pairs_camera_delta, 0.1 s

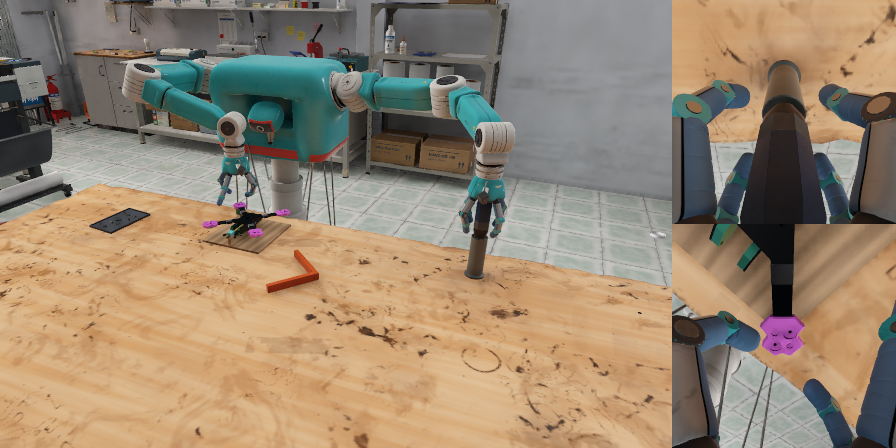R -297 -88 1444, 0 90 44, -92 -17 35, 48, tips 0 -31 111, 96 0 109, 0 31 111, -96 0 108. L 346 3 1130, 0 90 44, -92 18 -36, 70, tips 0 42 123, 41 0 123, 0 -41 123, -41 0 123. Base. Camera 635, 0 -90 -44

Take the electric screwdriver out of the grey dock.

R: position x=+0 y=+0 z=+0 grip=-1 thumb thumb_x=+0 thumb_y=+0 thumb_z=+0 index index_x=+1 index_y=+0 index_z=-1 middle middle_x=+0 middle_y=-1 middle_z=+0 ring ring_x=+1 ring_y=+0 ring_z=+0 | L: position x=+0 y=+4 z=+1 index index_x=+0 index_y=+0 index_z=+1 middle middle_x=+0 middle_y=+0 middle_z=+0 ring ring_x=+0 ring_y=+0 ring_z=+0 | base forward=+0 left=+0 turn_left=+0.0
